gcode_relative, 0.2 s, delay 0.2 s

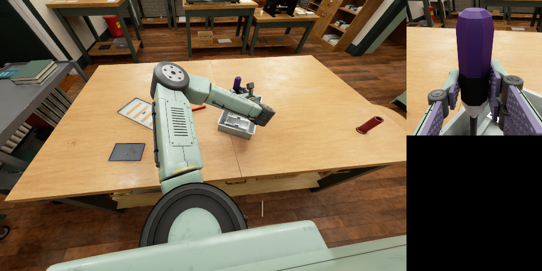R 805 -263 904, 97 11 -23, 11 -99 -1, 30. Base. Head -8 54. Camera 228 -10 1338, 58 -8 -81, -14 -99 0

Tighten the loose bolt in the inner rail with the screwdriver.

G91 G1 X0.0 Y0.0 Z0.0 A0.0 B0.0 C0.0 S0.0
